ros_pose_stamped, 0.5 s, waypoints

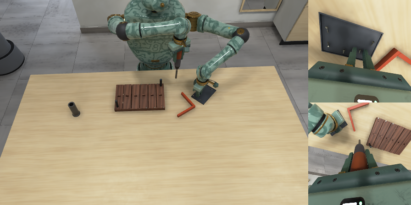R 438 120 295, 0 0 -100, 50 -87 0, 34. L 476 271 16, 0 0 -100, 78 -63 0, 20. Base. Camera 1361 -21 1190, -58 0 -82, 2 100 -1
right_pose: {position: {x: 0.4379, y: 0.1200, z: 0.2953}, orientation: {x: 0.966, y: 0.259, z: 0.002, w: 0.002}}
right_gripper: {position: 0.0340}
left_pose: {position: {x: 0.4762, y: 0.2706, z: 0.0157}, orientation: {x: -0.902, y: -0.431, z: 0.001, w: 0.002}}
left_gripper: {position: 0.0196}
base: {forward: 0.0000, left: 0.0000, turn_left: 0.000}

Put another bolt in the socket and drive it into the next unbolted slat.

right_pose: {position: {x: 0.4378, y: 0.1197, z: 0.2956}, orientation: {x: 0.965, y: 0.262, z: 0.000, w: 0.001}}
right_gripper: {position: 0.0000}
left_pose: {position: {x: 0.4743, y: 0.2682, z: 0.0161}, orientation: {x: -0.901, y: -0.433, z: 0.001, w: 0.001}}
left_gripper: {position: 0.0103}
base: {forward: 0.0001, left: 0.0004, turn_left: -0.001}
